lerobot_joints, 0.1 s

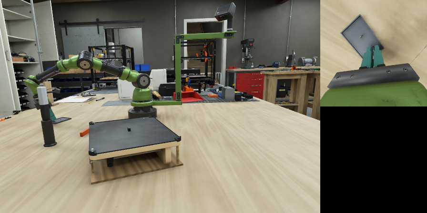R joints 57 64 -42 62 -2 96 -72, 84 -496 29, -20 23 -95, 76 65 0, 9. Camera 1141 149 301, -98 -4 -20, -3 100 -3
{"j1.pos": 56.9, "j2.pos": 63.5, "j3.pos": -41.7, "j4.pos": 62.1, "j5.pos": -1.9, "j6.pos": 95.8, "j7.pos": -72.3, "grip.pos": 10}

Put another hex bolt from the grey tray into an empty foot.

{"j1.pos": 56.8, "j2.pos": 63.1, "j3.pos": -41.9, "j4.pos": 63.6, "j5.pos": -1.3, "j6.pos": 95.0, "j7.pos": -71.7, "grip.pos": 10}
